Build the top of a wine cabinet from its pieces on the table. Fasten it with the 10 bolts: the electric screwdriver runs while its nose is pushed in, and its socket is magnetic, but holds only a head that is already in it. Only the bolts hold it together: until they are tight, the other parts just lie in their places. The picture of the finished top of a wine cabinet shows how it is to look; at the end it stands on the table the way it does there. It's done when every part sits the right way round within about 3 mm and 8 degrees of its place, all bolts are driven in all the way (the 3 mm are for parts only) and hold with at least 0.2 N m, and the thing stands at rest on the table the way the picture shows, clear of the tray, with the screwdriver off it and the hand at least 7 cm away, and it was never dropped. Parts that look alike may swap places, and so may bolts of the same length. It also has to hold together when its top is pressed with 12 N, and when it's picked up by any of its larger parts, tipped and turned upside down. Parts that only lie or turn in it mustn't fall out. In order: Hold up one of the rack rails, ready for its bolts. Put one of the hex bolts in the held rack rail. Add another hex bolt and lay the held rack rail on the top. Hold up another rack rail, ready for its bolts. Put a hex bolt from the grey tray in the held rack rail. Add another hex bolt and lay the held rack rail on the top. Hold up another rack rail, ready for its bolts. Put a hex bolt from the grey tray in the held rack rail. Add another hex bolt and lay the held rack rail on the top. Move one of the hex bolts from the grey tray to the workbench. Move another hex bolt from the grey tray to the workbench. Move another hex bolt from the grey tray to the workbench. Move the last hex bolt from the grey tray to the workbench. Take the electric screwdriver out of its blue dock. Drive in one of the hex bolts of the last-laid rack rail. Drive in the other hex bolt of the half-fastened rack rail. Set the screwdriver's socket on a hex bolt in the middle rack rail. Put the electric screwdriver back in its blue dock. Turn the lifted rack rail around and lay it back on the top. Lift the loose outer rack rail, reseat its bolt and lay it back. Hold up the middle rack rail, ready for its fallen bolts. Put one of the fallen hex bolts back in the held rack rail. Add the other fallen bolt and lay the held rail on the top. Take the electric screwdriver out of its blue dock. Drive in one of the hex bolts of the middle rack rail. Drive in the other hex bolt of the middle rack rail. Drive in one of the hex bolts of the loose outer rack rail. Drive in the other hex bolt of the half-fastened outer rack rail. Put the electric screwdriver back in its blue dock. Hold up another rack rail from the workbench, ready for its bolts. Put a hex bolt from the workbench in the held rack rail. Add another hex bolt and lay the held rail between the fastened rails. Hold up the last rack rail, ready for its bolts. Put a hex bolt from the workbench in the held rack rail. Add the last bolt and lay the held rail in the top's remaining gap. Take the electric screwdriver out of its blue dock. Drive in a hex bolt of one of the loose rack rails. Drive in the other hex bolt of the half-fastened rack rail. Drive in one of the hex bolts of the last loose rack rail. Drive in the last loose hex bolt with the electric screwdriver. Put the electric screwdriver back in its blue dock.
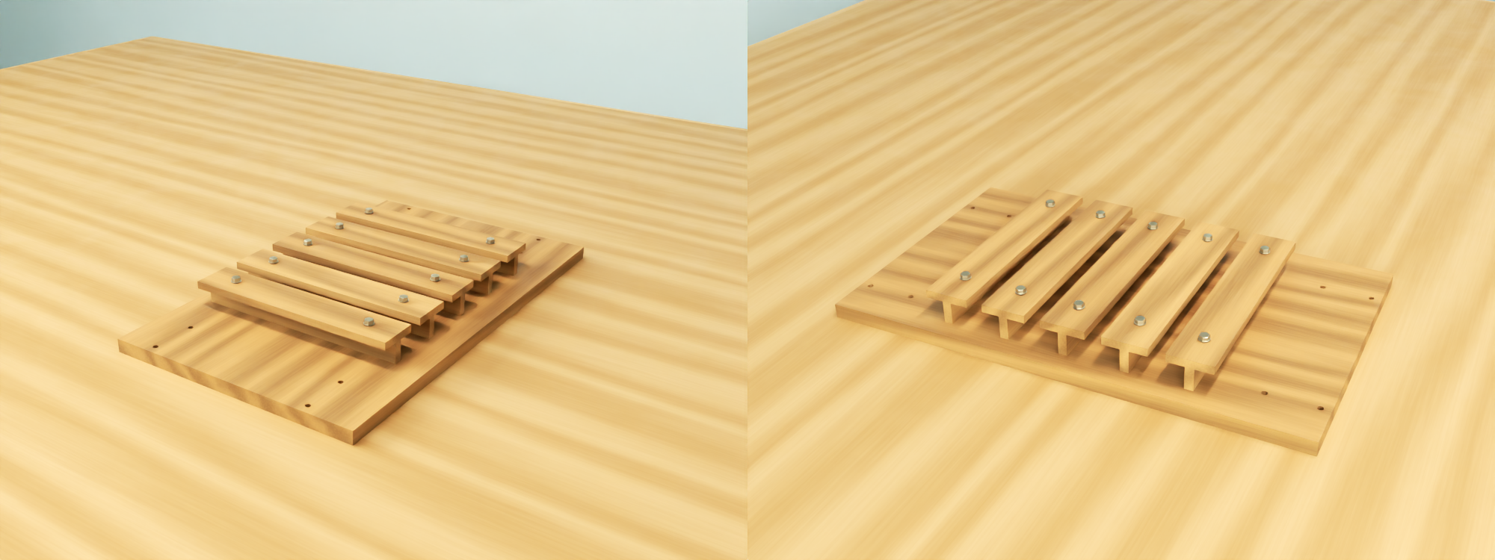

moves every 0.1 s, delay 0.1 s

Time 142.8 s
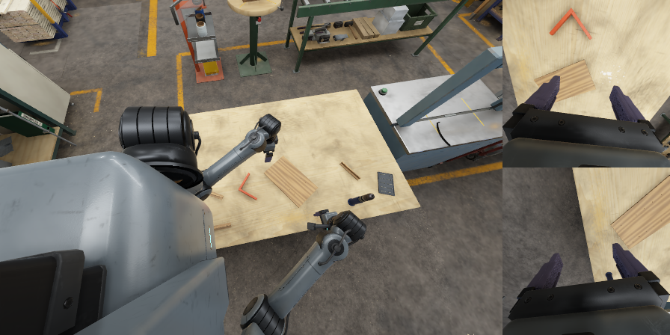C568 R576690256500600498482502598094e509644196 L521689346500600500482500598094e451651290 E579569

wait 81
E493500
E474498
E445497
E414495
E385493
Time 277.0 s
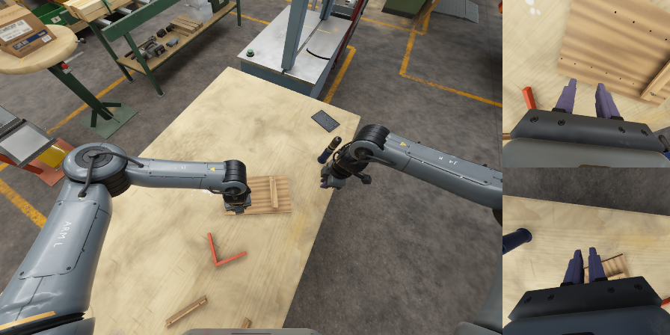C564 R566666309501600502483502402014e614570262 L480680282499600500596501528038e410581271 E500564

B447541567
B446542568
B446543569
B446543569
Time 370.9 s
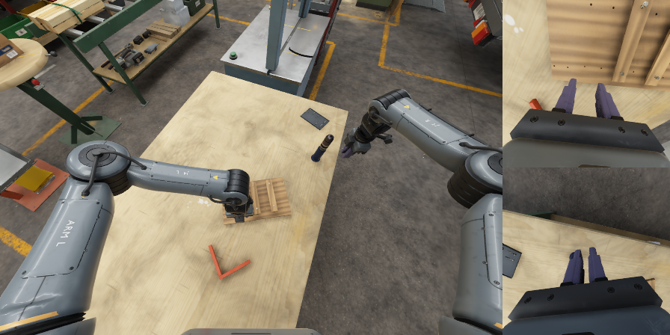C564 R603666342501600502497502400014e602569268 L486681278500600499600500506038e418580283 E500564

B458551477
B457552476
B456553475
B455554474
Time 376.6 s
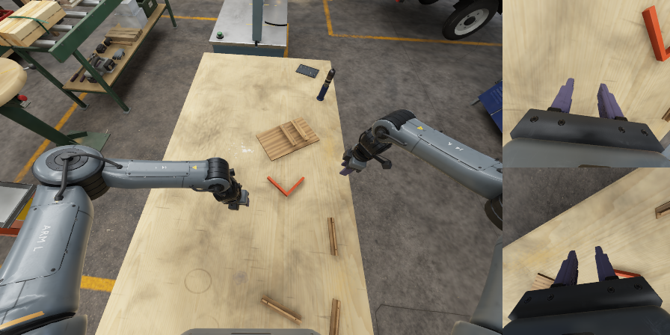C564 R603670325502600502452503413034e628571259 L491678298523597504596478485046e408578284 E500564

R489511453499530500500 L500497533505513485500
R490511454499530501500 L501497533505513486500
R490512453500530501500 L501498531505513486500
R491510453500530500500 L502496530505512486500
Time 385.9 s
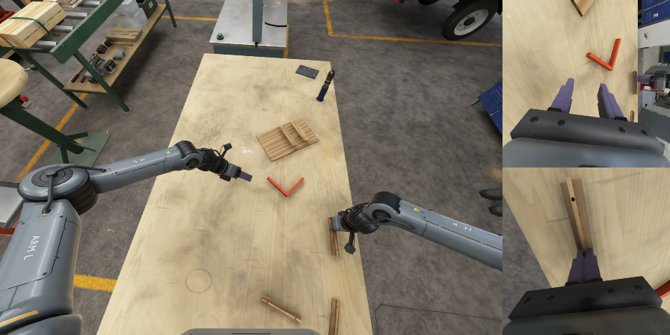C564 R591690272500600499400500510005e642579232 L500673322572569496559435453046e401588279 E500564

R484466519502498519500 L536479482491499481500
R478466525504498526500 L535478483492499480500
R475465528505498529500 L536477483492499480500
R475464529505498530500 L536477483491499480500
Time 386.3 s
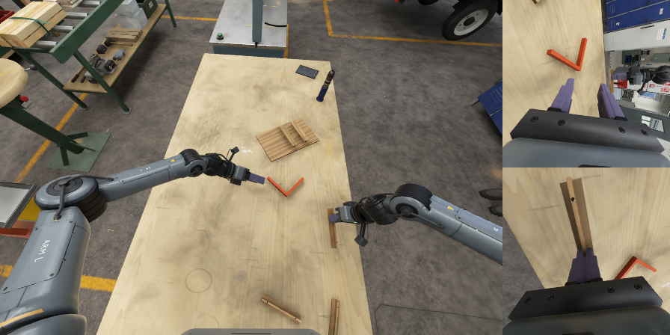C564 R582674282469595504405468507005e645574224 L516663314589544490538415463046e402597276 E500564

R475463530505498531500 L535477485491499480500
R475463530505498532500 L533477486492498480500
R476462529505498532500 L533477485492498480500
R477462528506498531500 L533477484491499480500
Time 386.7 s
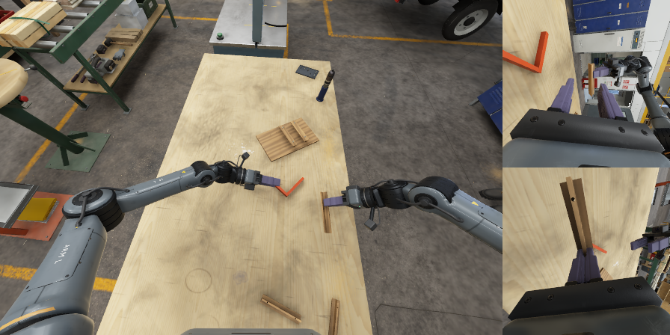C564 R570658295429570508430429500005e645574224 L532653307598514487511404476046e407610271 E500564

R479464527506498529500e496506512 L532478485492499481500
R481467525504498527500 L529480486493499483500
R485473520503499522500 L522485489494499486500
R489481513502499516500 L515489492495499490500
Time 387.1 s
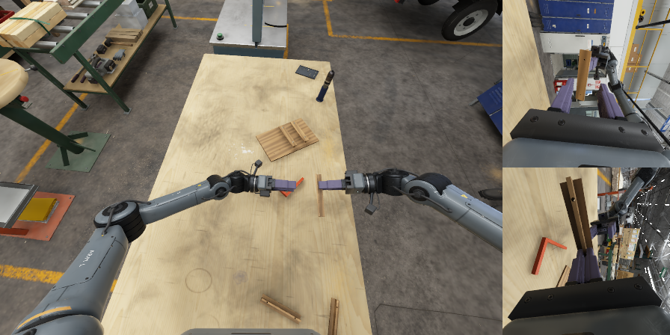C565 R557647301407535508465407492005e640583225 L541648295598486490485402487046e413627260 E500564

R494490507502500509500 L508494496
R498497503 L503498499
R499500501500500501500 L500499501500500499500
L500500500
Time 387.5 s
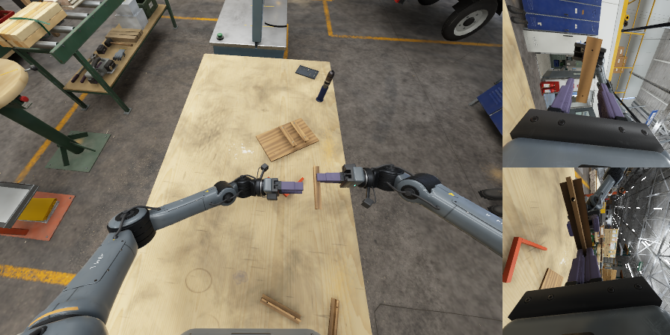C565 R555643304403524509476404490005e639585226 L544646294597479491478403490046e415629258 E500564

R500500500
hold
hold
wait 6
B502498502
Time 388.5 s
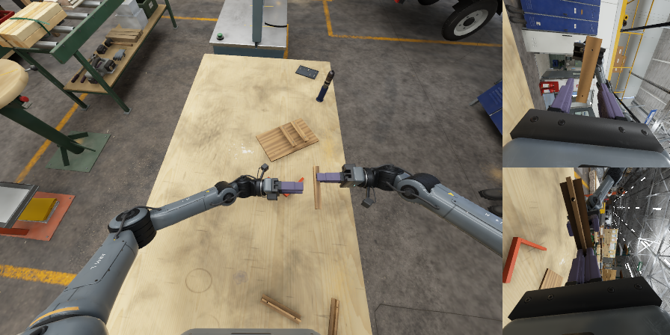C565 R555643304403523508476404490005e639585227 L544646294597478491478403490046e415629258 E500564

B505494508
B509488516
B514481523
B519476530
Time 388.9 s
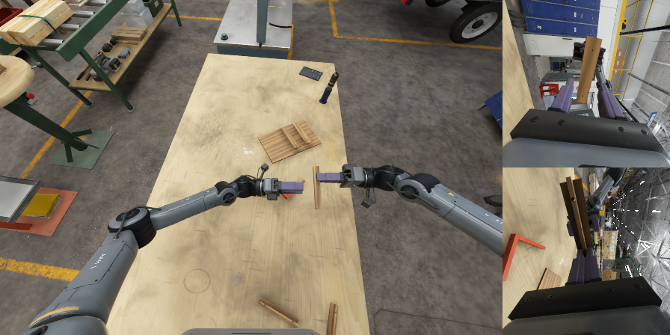C565 R555643307403523507476403489005e641585231 L544646296597479493478403490046e416629259 E500564

B524471536
B528467542
B531463548
B534459553
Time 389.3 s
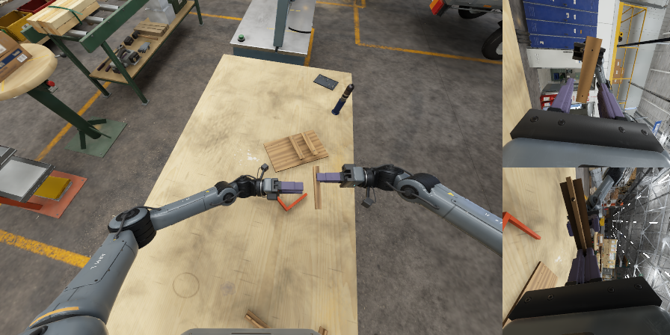C563 R552635317403523505476403489005e640577242 L542638306598479494478403490046e414621266 E500564

B537455558
B540453561
B543451564
B544449567
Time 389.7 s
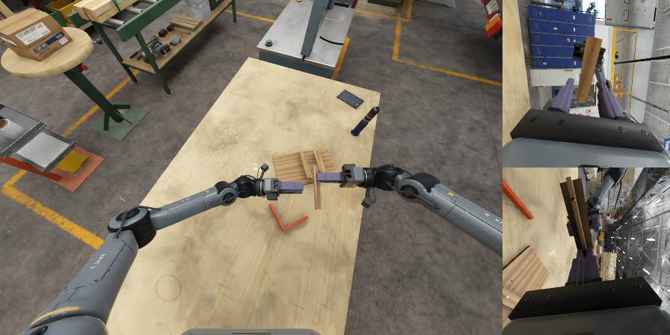C564 R557640316403523504476403489005e645582242 L547643305598479495478403489046e419626264 E500564

B545447569
B546447569
B546447569
B545448568
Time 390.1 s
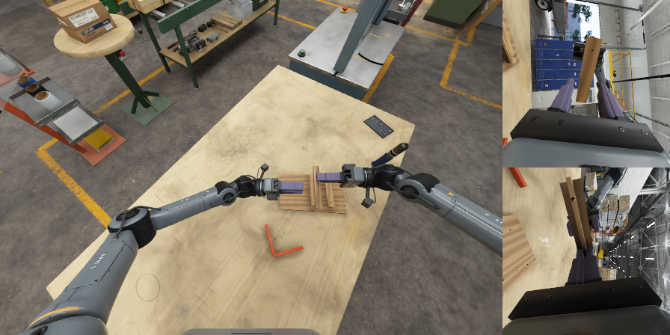C565 R556640316403523502476404488005e645582243 L547643305598479497478403489046e419626261 E500564

B544449567
B543451565
B540453562
R499500500 B537456557
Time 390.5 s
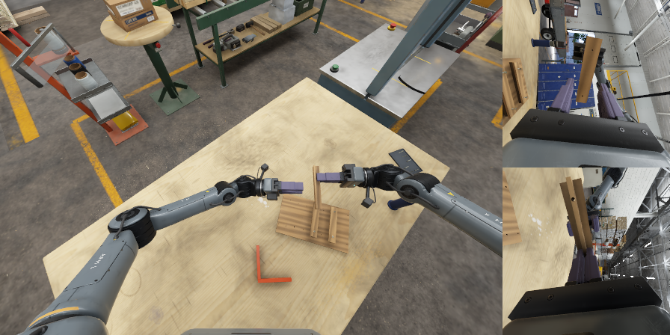C565 R557639314403523504476404489005e645581240 L547642303598479495478403489046e419625262 E500564

B535459553
B532462548
B527466543
B523472537
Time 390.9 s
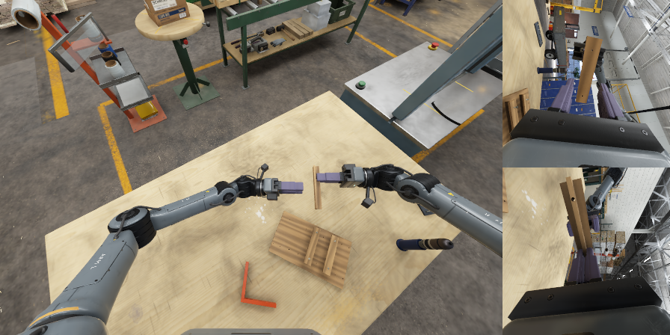C564 R558640312403523505476404489005e645582237 L548643302597478494478403489046e420626261 E500564

B519477530
B514482523
B510487516
B505493508
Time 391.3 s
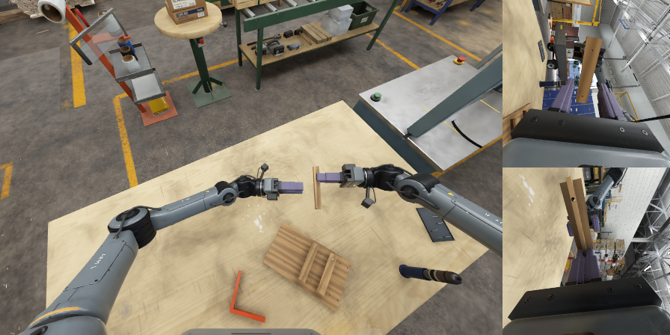C564 R555638312403523508476404490005e640580235 L544641301597478491478403490046e415624265 E500564

hold
hold
hold
hold
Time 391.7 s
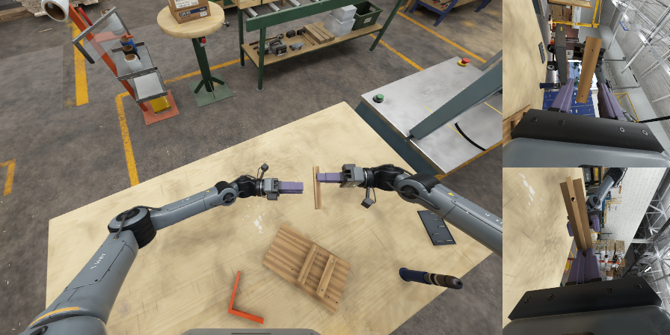C564 R557639306403523509476403490005e641581228 L546642295597479490478403491046e417625261 E500564

hold
hold
hold
hold
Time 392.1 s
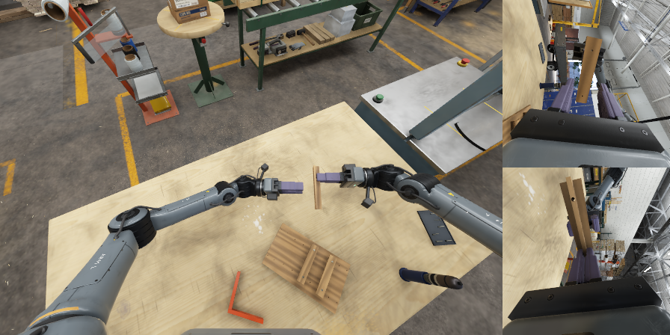C564 R557639306403523509476404490005e641581228 L546642296597478490478403490046e417625261 E500564

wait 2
R500501500 L500501500
R500506500e500506500 L500506500e500506500
R500514500e500514500 L500514500e500514500
R500521500e500522499 L500521499e499522500
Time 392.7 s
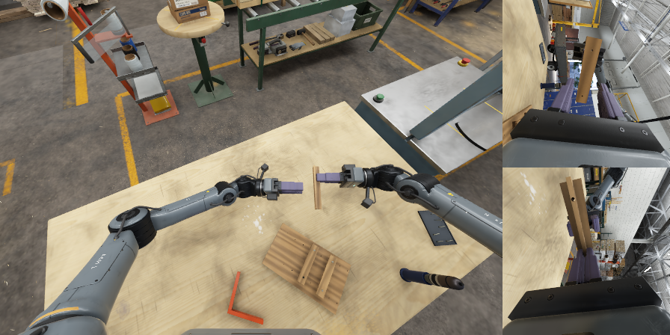C565 R555643308403523509476404490005e639585230 L544646298597479490478403490046e415628263 E500564

R500525500e500526499 L500525499e499526500
R500528500e501528499 L500528500e499529501
R500528500e501528499 L500528500e499530501
R500526500e501526499 L500525500e498529502
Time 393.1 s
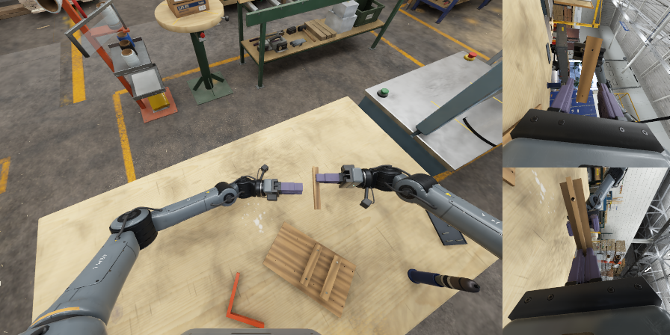C564 R555649310403523509476403490005e639591232 L544652300597479491478403490046e416634264 E500564

R500520500e502520500 L500520500e496524504
R500512500 L500512501e496517504
Re502504499 L500504501
L500500500
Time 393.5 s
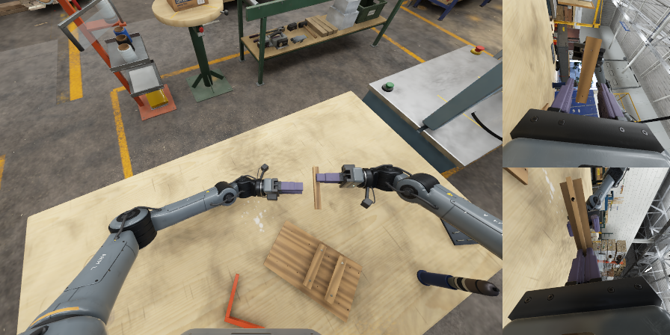C564 R557643309403523509476403490005e642586231 L546646298597478490478403490046e417629264 E500564

hold
hold
hold
hold
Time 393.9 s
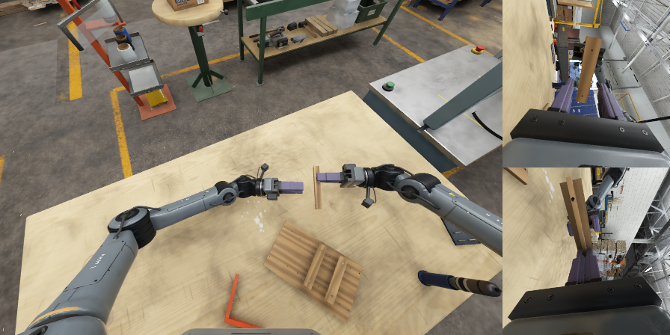C564 R553638305403523509476404490005e637579227 L542640295597478490478403490046e413624261 E500564

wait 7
L501500500
L505499499
L509498499
L514497498
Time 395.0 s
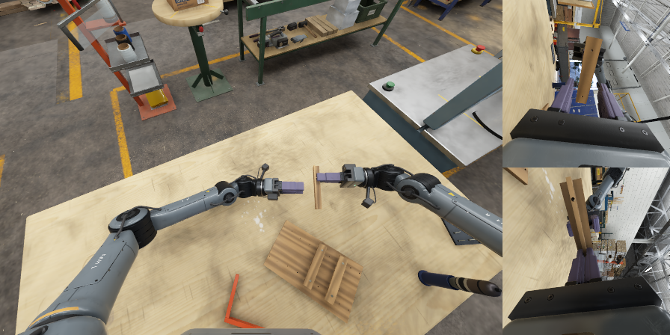C564 R553638306403523509476404490005e637579227 L544640295597478490478403491046e414624261 E500564

L517497497
L516497497
L513498499
L510498500
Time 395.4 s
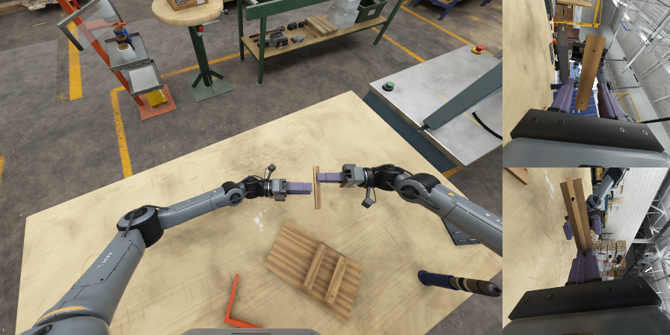C564 R553638305403523509476404490005e637579227 L551639294597478490477403491046e419624262 E500564

L507498500
hold
L501500499
hold
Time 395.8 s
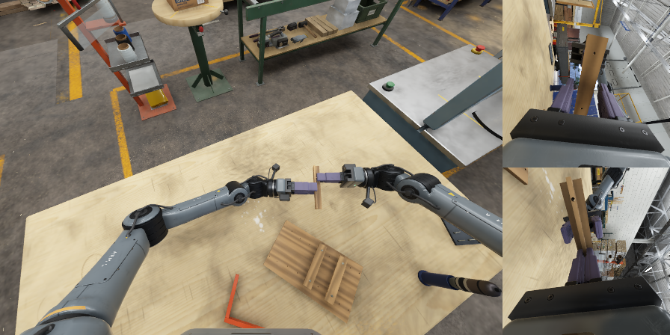C564 R553638306403523509476404490005e637579227 L553638294597479490478403490046e421624262 E500564

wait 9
L500500500500500500460
L500500500500500500460
L500500500500500500460
hold
L500500500500500500460
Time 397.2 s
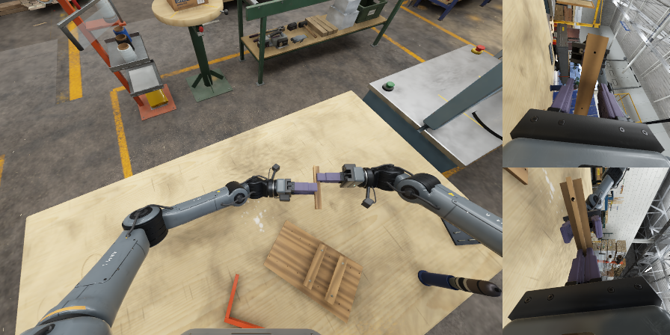C564 R553638306403523509476404490005e637579227 L553638294597478490478403491033e421624262 E500564

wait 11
R500500500500500500515
R500500500500500500509
hold
hold
hold
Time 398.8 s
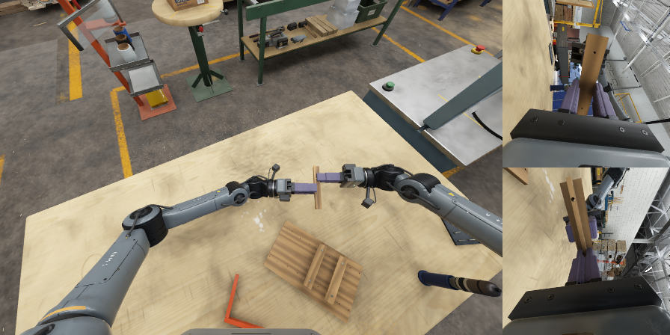C564 R553638306403523509476404490005e637579227 L553638294597478490478403490028e421624262 E500564

hold
hold
R502499500
R505499500
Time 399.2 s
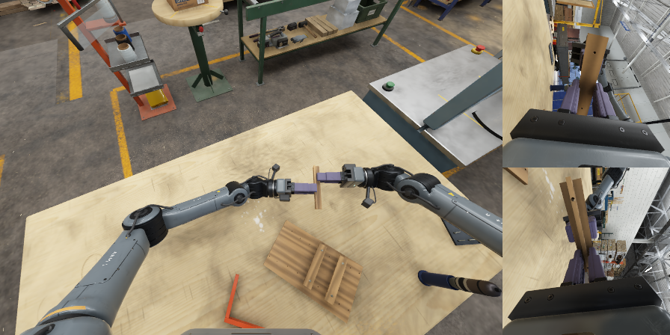C564 R553637305403523509476404490014e637579227 L553638294597479490478403491028e421624262 E500564

R511498499
R517496498500500500503
R524496498500501499500
R530498498499503498500
